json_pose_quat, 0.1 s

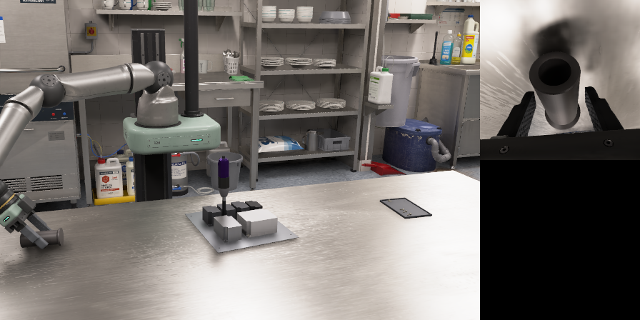R 486 -379 24, 13 64 -76, -98 19 0, 58. Base. Camera 1755 -285 595, -90 31 -29, 32 95 2
{"arm": {"position": [0.486, -0.379, 0.024], "rotation": [0.268, -0.596, 0.725, 0.219], "gripper": 0.058}, "base": [0.000, 0.000, 0.000]}

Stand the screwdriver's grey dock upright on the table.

{"arm": {"position": [0.484, -0.388, 0.021]}}
